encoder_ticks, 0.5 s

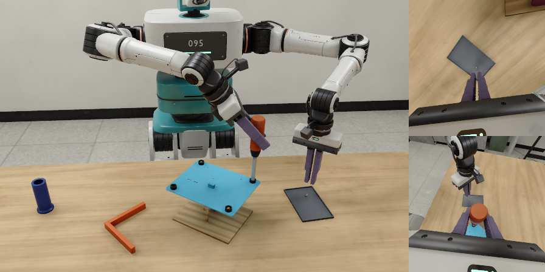R joints 106 8 -105 68 -45 53 138, 524 144 1007, 0 64 -77, 100 0 0, 37. L joints 92 60 -104 100 -91 78 4, 459 324 824, 0 0 -100, -60 -80 0, 7. Torso joints 318. Base. Camera 1355 -82 1503, -86 8 -50, 9 100 0
3256,2135,859,2823,1539,2651,3615,37,3100,2725,861,3186,1014,2933,2091,7,318,0,0,2048

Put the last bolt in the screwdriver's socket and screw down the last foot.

3247,2135,855,2825,1534,2640,3611,28,3100,2724,861,3183,1015,2933,2089,9,318,0,0,2048
